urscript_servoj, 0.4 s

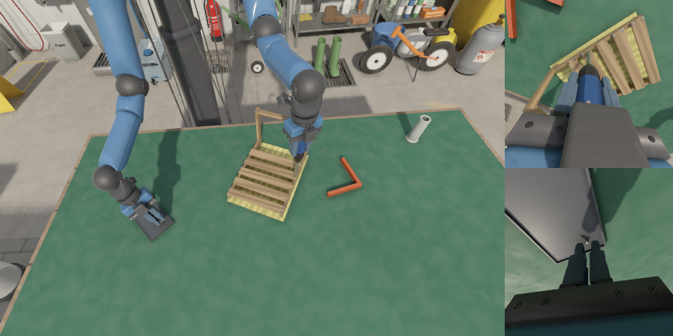R joints 36 14 69 21 -75 -46, 505 -424 36, 32 20 -92, -13 98 17, 10. L joints -16 42 59 0 -101 9, 645 50 223, -1 0 -100, -13 -99 0, 34. Torso joints 760. Base. Camera 994 -290 802, -52 26 -81, 53 85 -6
servoj([0.6238, 0.2439, 1.1985, 0.3700, -1.3047, -0.7968]) # right
rq_move(227) # right
servoj([-0.2849, 0.7385, 1.0286, 0.0039, -1.7711, 0.1572]) # left
rq_move(163) # left
set_torso([0.760])
set_base([0.000, 0.000, 0.0000])

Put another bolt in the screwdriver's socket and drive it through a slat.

servoj([0.5976, 0.2549, 1.2040, 0.2975, -1.3349, -0.2603]) # right
servoj([-0.2854, 0.7388, 1.0317, 0.0035, -1.7749, 0.1577]) # left
rq_move(192) # left
set_base([0.000, 0.000, 0.0002])
